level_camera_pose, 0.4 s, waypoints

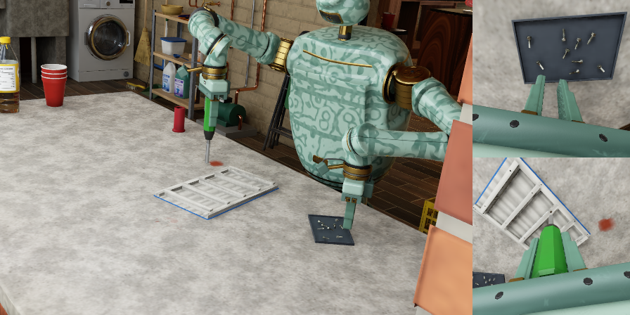R -31 461 1573, 0 100 0, -34 0 94, 31. L 331 614 1312, 0 100 0, 28 0 96, 19. Base. Camera 1415, 3 34 94, 100 -9 0
R492615643500600500466500594031 L583653578500600500528500596019 B500500500

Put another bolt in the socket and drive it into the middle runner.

R492615643500600500466500594021 L582653577500600499502501600016 B500499500
